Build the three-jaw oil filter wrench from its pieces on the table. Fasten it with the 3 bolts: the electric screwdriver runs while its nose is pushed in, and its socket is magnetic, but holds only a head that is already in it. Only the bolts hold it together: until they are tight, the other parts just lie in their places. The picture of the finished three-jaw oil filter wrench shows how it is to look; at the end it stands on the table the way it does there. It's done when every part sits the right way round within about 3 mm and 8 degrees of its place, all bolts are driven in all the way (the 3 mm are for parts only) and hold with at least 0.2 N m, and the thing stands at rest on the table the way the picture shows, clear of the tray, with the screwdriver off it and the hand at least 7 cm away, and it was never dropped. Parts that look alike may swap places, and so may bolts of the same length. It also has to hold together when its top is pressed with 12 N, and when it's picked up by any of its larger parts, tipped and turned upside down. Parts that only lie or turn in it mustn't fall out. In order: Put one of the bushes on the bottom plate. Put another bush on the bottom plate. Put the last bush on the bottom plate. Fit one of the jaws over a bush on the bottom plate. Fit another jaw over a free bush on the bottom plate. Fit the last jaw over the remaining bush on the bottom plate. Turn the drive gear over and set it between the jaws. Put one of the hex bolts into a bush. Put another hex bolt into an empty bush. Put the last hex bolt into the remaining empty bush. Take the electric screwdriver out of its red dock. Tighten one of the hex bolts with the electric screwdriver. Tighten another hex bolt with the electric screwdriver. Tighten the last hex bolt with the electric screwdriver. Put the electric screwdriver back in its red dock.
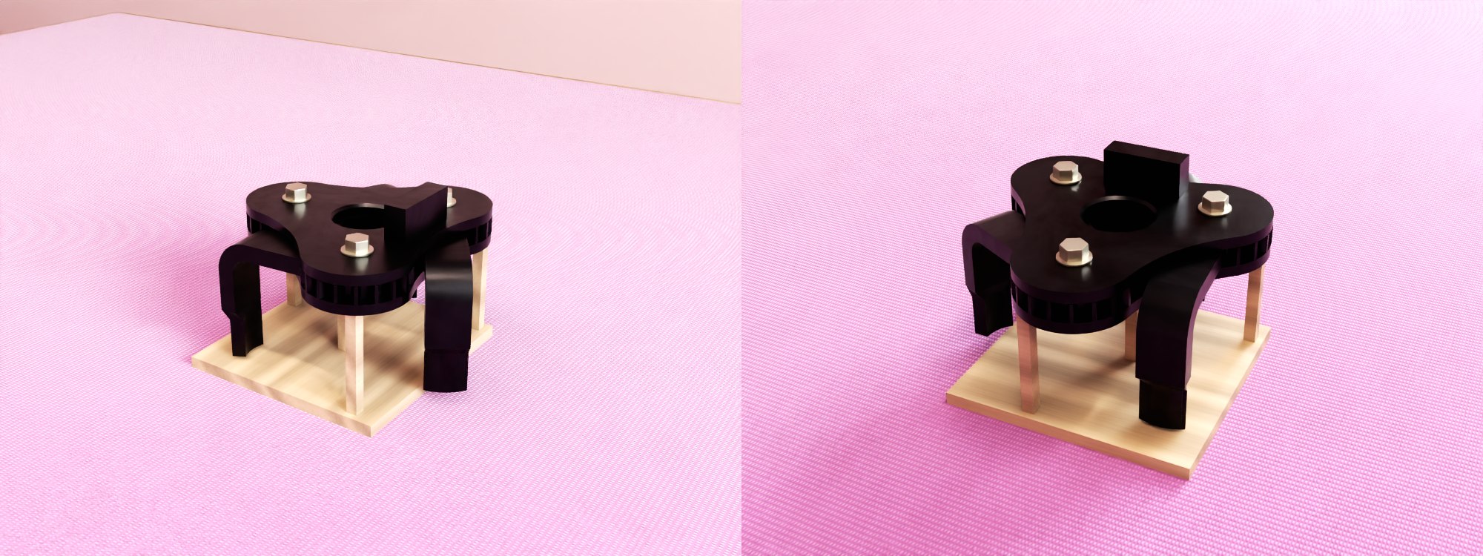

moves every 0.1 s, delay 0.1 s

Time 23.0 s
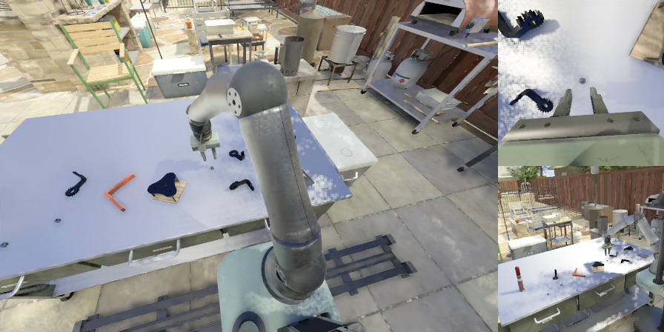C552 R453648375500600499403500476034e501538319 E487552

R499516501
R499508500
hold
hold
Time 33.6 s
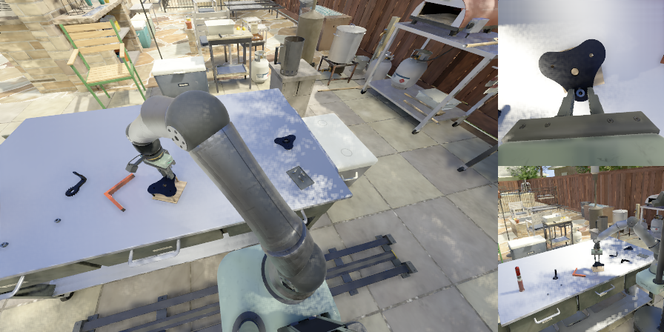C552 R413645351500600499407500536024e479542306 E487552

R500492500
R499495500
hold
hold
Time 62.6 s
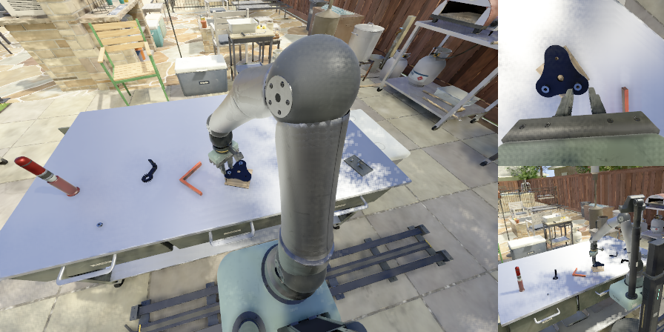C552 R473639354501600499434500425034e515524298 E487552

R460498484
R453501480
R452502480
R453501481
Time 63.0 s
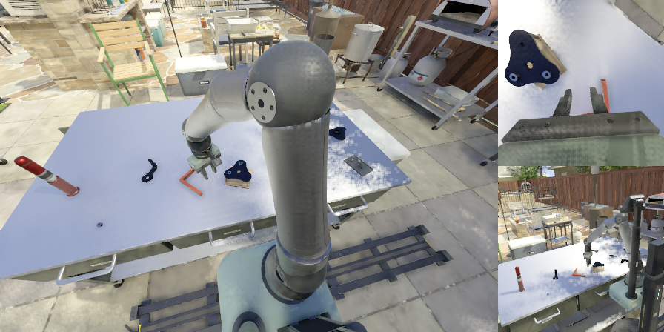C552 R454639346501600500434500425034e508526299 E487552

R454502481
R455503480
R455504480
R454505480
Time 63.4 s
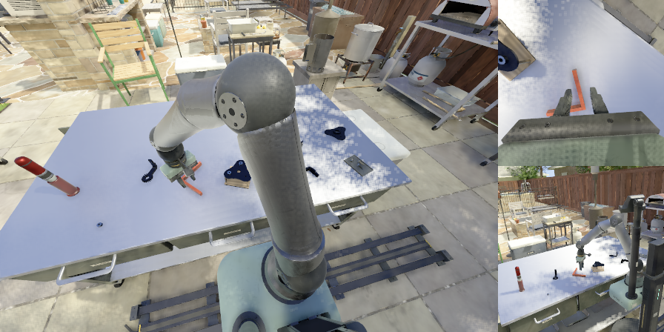C552 R434640337501600499434500425034e498530301 E487552

R454505480
R455505481
R456504482
R456504482
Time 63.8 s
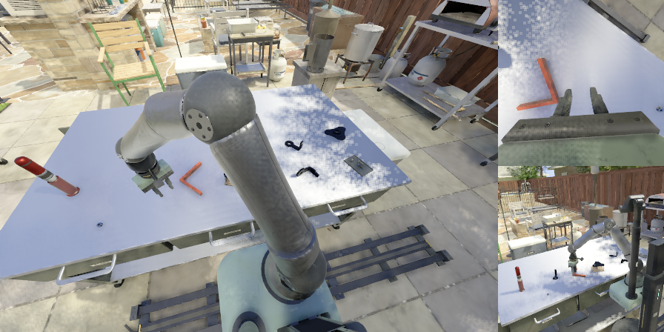C552 R414642329501600499434500425034e486536303 E487552

R455503483
R454502483
R454501483
R454502482
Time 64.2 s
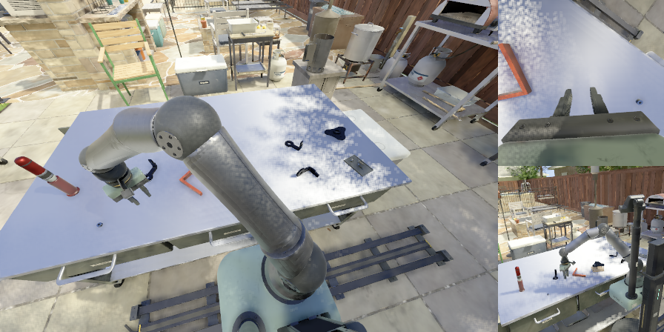C552 R393643321501600499434500425034e472545302 E487552

R454502482
R453503481
R452504480
R453506480
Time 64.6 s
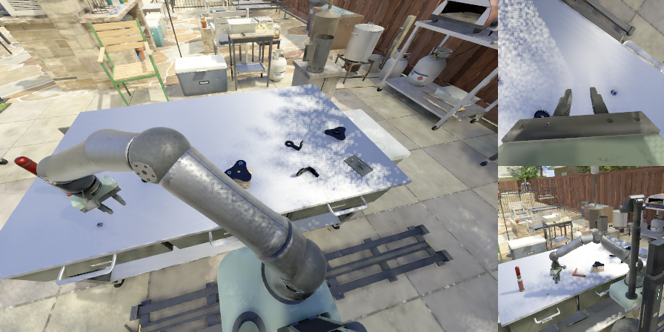C552 R373645312501600499434500425034e457559298 E487552

R457508482
R464511484
R474513488
R484514493
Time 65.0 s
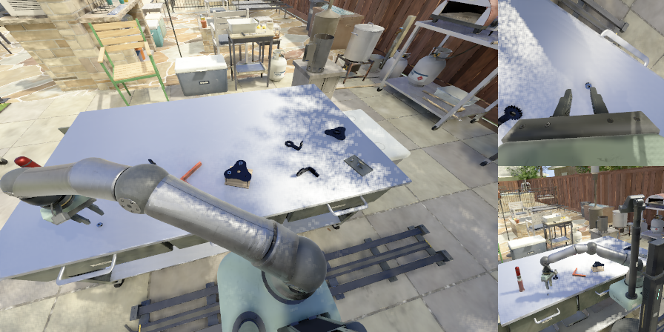C552 R357649305501600499434500425034e445577293 E487552

R492512497
R498509500
hold
R500501500
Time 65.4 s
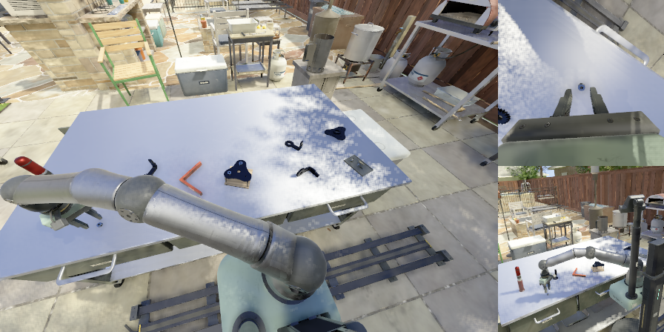C552 R355653304501600499434500425034e443580292 E487552

hold
hold
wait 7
R500502501
R499505501
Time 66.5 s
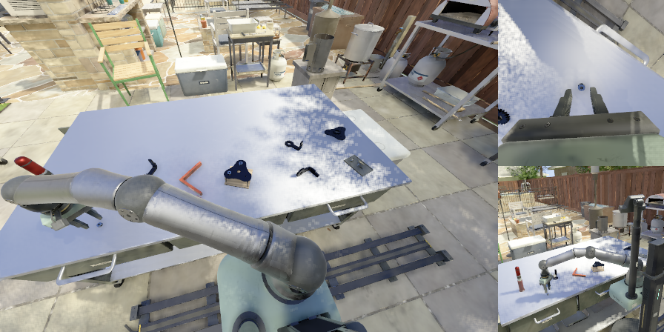C552 R355653304501600499434500425034e443580292 E487552

R499511500
R499515500
R499515501
R499514501
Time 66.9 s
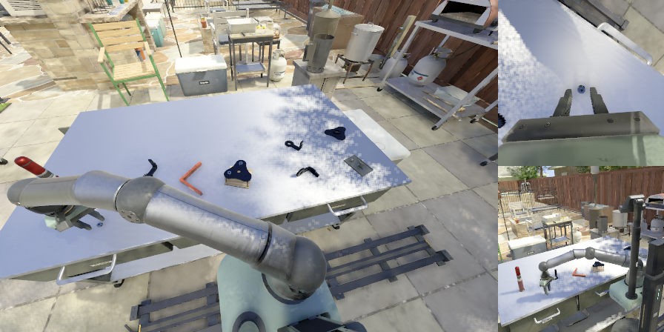C552 R355658305501600499434500425034e442583292 E487552

R499510500
R499505499
hold
hold
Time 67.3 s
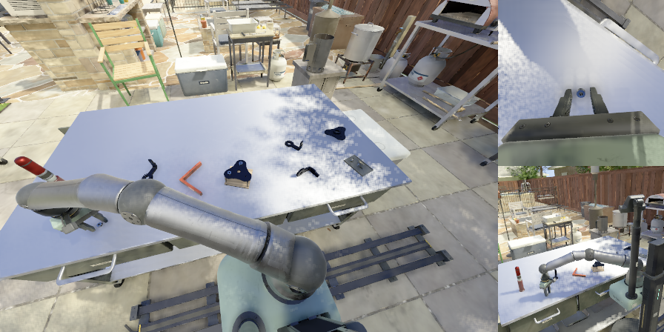C552 R354662304501600499434500425034e442585292 E487552

R500500500500500500475
hold
hold
hold
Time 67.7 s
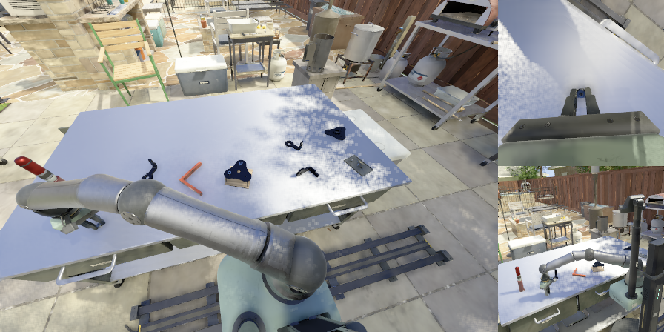C552 R354662304501600500434500425016e442585292 E487552

hold
R500501500500500500493
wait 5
R500500500
R500496500
R501491501
R504484502500499500500
R511480504
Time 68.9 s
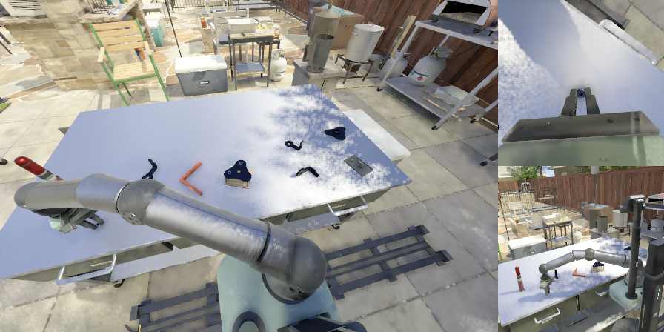C552 R355659305501600500434500425016e443582293 E487552

R521481509499497500500
R531486513499496500500e526459517
R540489515500495500500
R545491516500494500500
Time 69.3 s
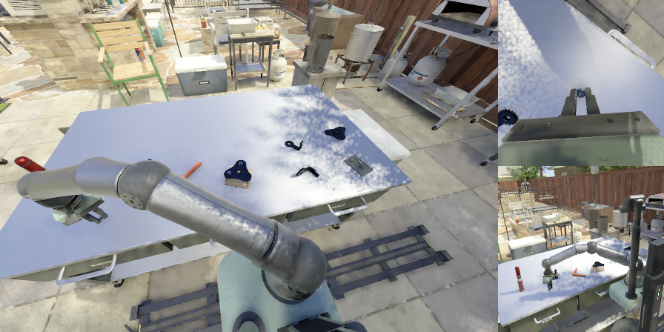C552 R365652309500600499438500421016e453565298 E487552

R547493516500494499500
R548495515500495499500
R548494513499495500500
R548493513499494500500
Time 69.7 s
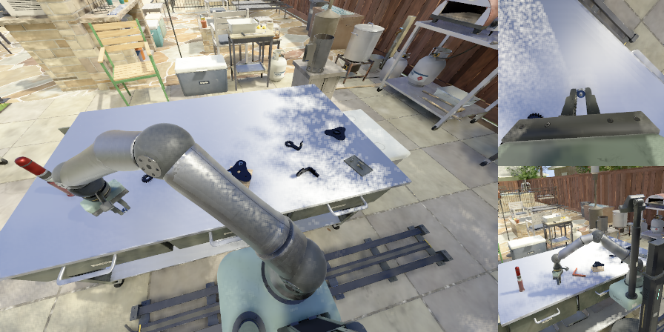C552 R386650316500600499445500416016e469549303 E487552

R547494514500494499500
R547495515500494499500
R547495517500494499500
R548494518500494499500
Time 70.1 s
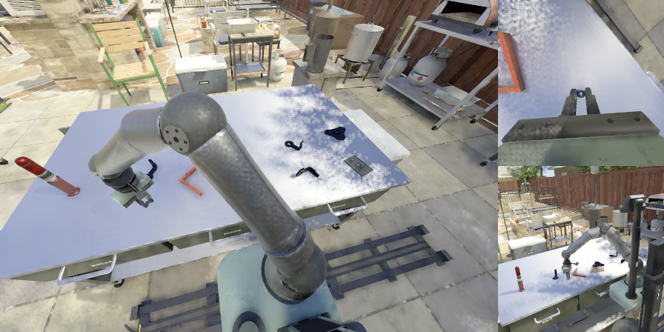C552 R407647323500600499454499411016e483538304 E487552

R548493517500494500500
R549493516500494500500
R548494517500495499500
R547495518499495499500
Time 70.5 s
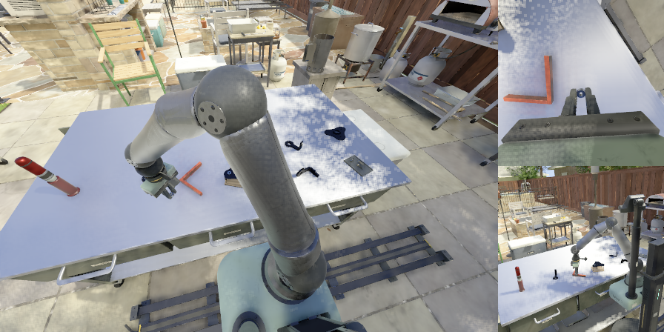C552 R429644330500600499462500408016e498530303 E487552

R546495517499494500500
R546495515500494500500
R546495516500494499500
R547495517500494499500
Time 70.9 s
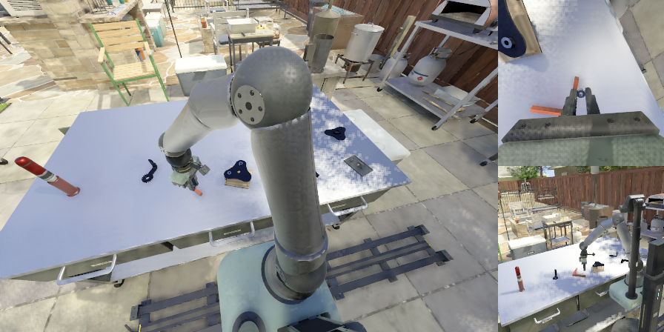C552 R450642338500600499470499405016e510526300 E487552

R548494516500494500500
R549493516500494500500
R548493516500494499500
R546495515500495499500
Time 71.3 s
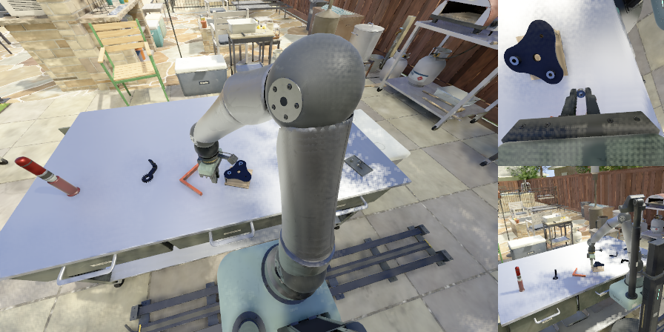C552 R471639345500600499479499402016e519522294 E487552

R544496514500495500500
R542498514500495500500
R535503511500495499500
R525509507
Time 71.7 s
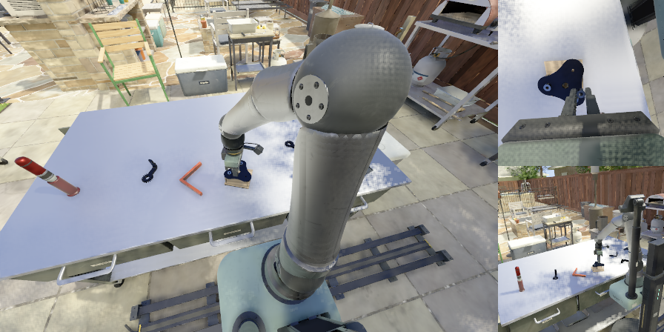C552 R490638352500600499487499401016e524521292 E487552

R514514504500499500500
R505515502500499500500
R501513500
R500509499
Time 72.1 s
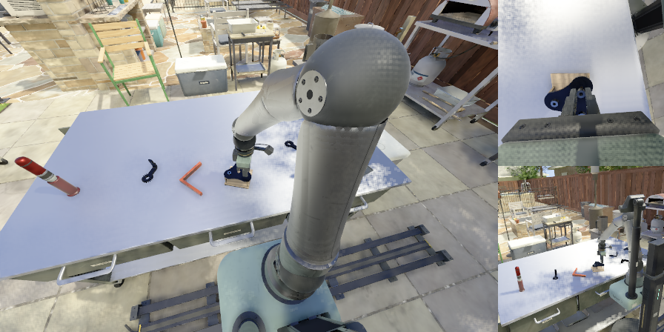C552 R495644353501600498490498401016e524522296 E487552

hold
hold
hold
hold
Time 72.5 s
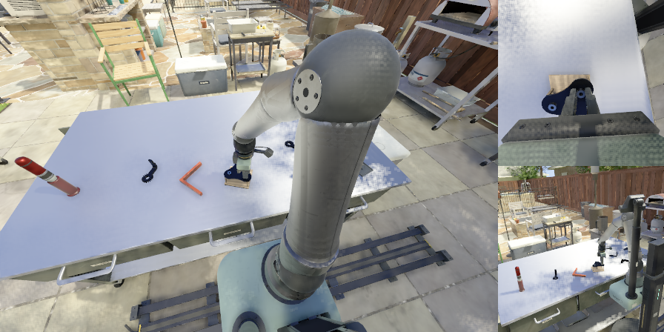C552 R495645353501600498490499401016e524523297 E487552

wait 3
R500501500
R500502500
R501503500
hold
R501502500
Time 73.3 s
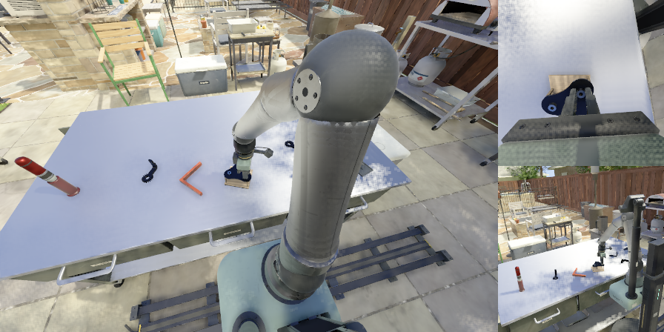C552 R495646353501600498490499401016e524523297 E487552

R500503500
hold
hold
hold
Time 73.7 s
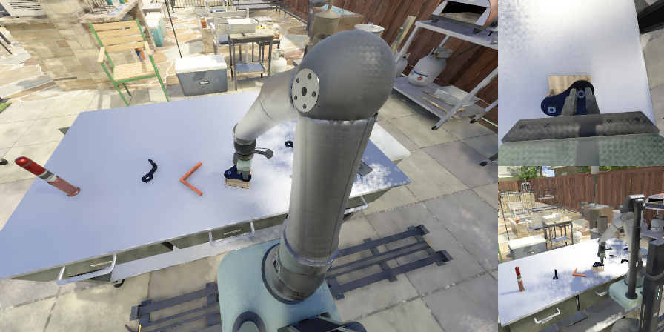C552 R495647353501600498490499401016e524523298 E487552

hold
hold
hold
hold
hold
R500500499
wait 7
R500500500500500500515
R500500500500500500509
